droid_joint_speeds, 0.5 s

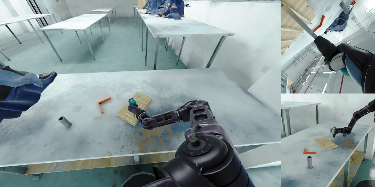R joints 35 58 -83 107 -59 -60 28, 516 -256 178, 82 -57 3, 57 82 -6, 0, tips 15 38 101, 18 44 103, 4 39 102, -10 43 102, -23 52 91. Torso joints 730. Base. Head -34 44. Camera 117 -48 694, 59 -40 -70, -56 -83 0

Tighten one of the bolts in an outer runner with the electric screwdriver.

[0.00, 0.00, 0.00, 0.00, 0.00, 0.00, 0.00, 1.00, 0.000, 0.000, 0.000, 0.000, 0.000, 0.000, 0.000, 0.000, 0.000, 0.000, 0.000, 0.000, 0.000, 0.000, 0.000, 0.000, 0.000, 0.000, 0.000, 0.00, 0.00]
